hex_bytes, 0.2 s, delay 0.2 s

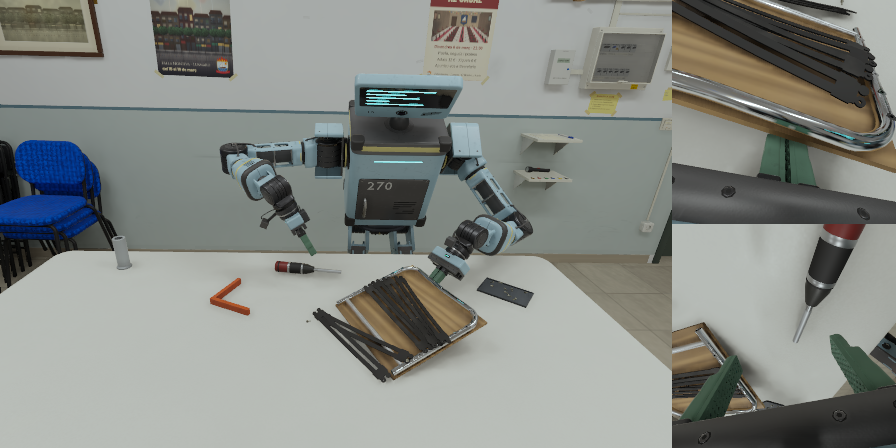R -73 532 1098, 47 88 0, -25 14 96, 90. L 282 600 975, -64 67 -37, -51 -2 86, 2. Base. Camera 654, 1 38 92, 100 -2 0

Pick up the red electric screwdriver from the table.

9278E97CD8447E49B72F3800800800800800800FFF800800800
